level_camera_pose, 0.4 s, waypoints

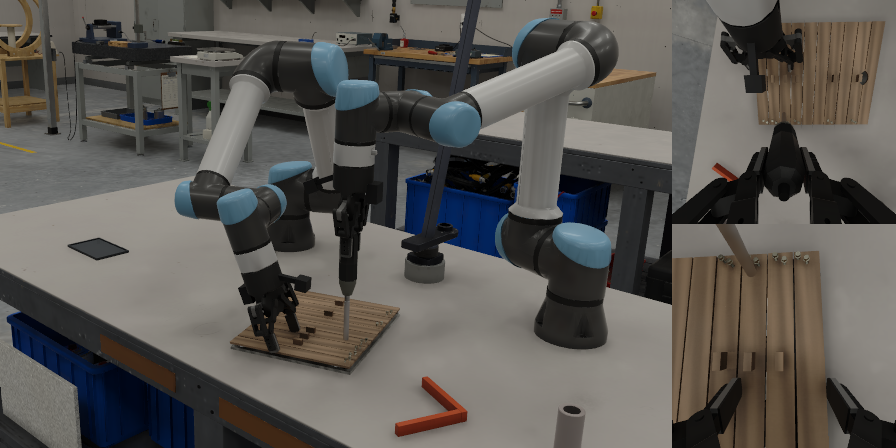R -83 665 1417, 34 94 -8, -38 6 -92, 85. L 41 462 1405, -1 100 -1, 38 1 92, 35. Camera 698, 1 29 96, 100 -3 0
R479666604534594492462506408085 L510615601499600499538501592035

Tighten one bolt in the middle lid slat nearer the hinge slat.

L510615601499600499538501592025
